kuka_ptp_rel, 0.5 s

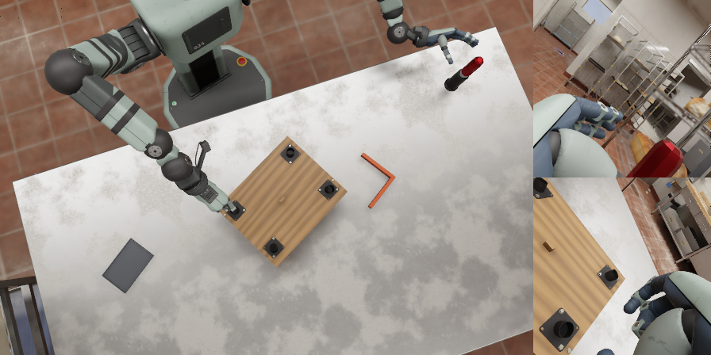R joints 160 24 12 110 15 -15 -29, 531 -219 268, 0 0 -100, 96 26 0, 26, tips 13 13 91, 14 66 92, 5 37 62, -8 33 56. L joints 110 66 4 79 -46 59 27, 542 637 173, 99 9 7, 9 -99 -4, 81, tips 13 11 103, 18 -89 104, 3 -89 106, -11 -90 102. Torso joints 669. Base. Camera 700 -179 1418, -13 8 -99, 55 84 0

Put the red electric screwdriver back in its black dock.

R: PTP_REL {A1 1.86, A2 -0.35, A3 0.31, A4 -1.12, A5 0.67, A6 -2.86, A7 0.30}
R: GRIP(25.7)
L: PTP_REL {A1 7.09, A2 1.87, A3 -4.53, A4 3.85, A5 -1.80, A6 -0.94, A7 -3.91}
SET_torso({t1 -16.9})
